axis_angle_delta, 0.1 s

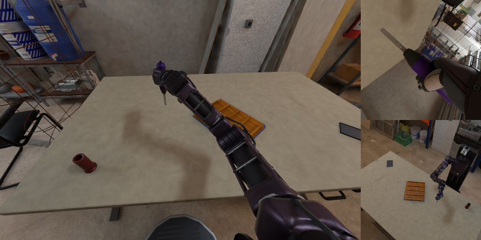R 675 9 253, 94 -30 -17, 26 94 -21, 0, tips 13 44 99, 18 47 103, 4 30 98, -10 41 102, -22 39 89. Base. Head -5 45. Camera 134 -8 513, 70 -6 -71, -9 -100 0

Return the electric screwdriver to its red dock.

position: -0.1 0.0 0.1; rotation: 0.56 0.83 0.05 0.2; thumb: 0.5 1.8 -1.0; index: -0.2 -1.8 -0.9; middle: 0.0 -0.2 0.0; ring: 0.0 0.0 0.0; little: 0.0 -0.1 -0.1
base: -2.5 0.2 6.8
